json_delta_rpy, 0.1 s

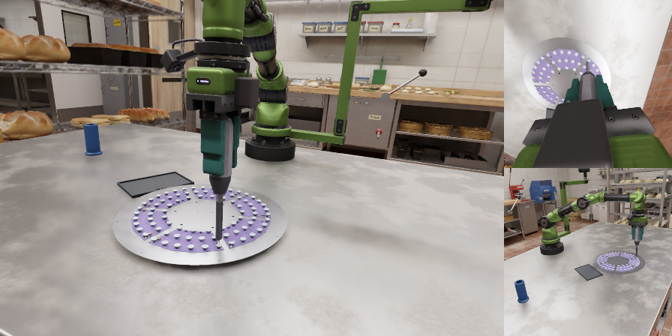R 582 128 143, 1 1 -100, 100 3 1, 30. Camera 933 319 263, -88 -36 -30, -39 92 5

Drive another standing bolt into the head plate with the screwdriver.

{"arm": {"grip": 0.01}}
